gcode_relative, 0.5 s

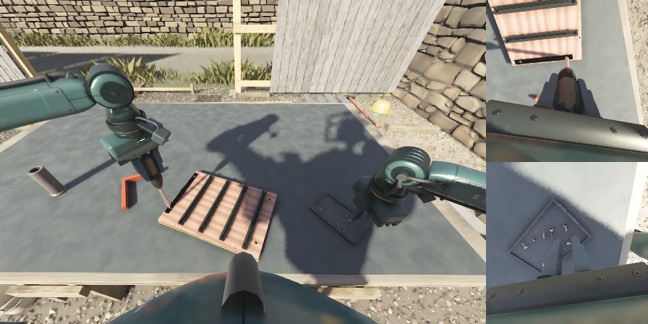R 365 -313 54, 0 1 -100, -99 -10 0, 16. L 427 226 181, -1 -1 -100, -78 63 0, 30. Base. Head 0 43. Camera 112 0 507, 73 0 -68, 0 -100 0

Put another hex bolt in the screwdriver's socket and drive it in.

T1 G91 G1 X0.0 Y-2.3 Z-8.7 A-0.4 B0.2 C-0.6 S16.2
T2 G91 G1 X0.0 Y0.0 Z0.0 A0.0 B0.0 C0.0 S0.0
